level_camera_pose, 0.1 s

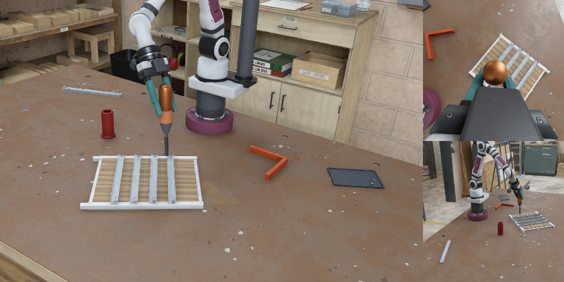R -96 497 1139, 34 85 -40, -78 1 -63, 37. Camera 690, 3 46 89, 100 -6 0
R476624535534585460422501437037

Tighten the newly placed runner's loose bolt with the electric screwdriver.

R479624544535587466431500428000
